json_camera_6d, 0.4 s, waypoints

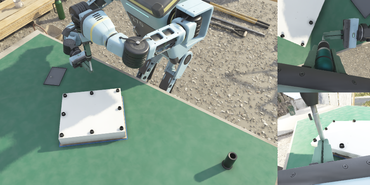R -256 -119 1307, 65 67 -36, -75 50 -43, 2. L -249 -206 1193, -1 65 76, -36 -71 61, 31. Base. Camera 1819, 0 -65 -76
{"right": {"position": [-0.256, -0.119, 1.307], "rotation": [0.105, -0.553, -0.827, -0.753, 0.499, -0.429], "gripper": 0.002}, "left": {"position": [-0.249, -0.206, 1.193], "rotation": [-0.934, 0.267, -0.237, -0.357, -0.711, 0.606], "gripper": 0.031}, "base": [0.000, 0.000, 0.000]}

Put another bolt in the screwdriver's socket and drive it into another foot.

{"right": {"position": [-0.258, -0.120, 1.308], "rotation": [0.104, -0.554, -0.826, -0.752, 0.499, -0.430], "gripper": 0.016}, "left": {"position": [-0.249, -0.206, 1.191], "rotation": [-0.934, 0.264, -0.240, -0.357, -0.714, 0.602], "gripper": 0.000}, "base": [0.000, 0.000, 0.000]}
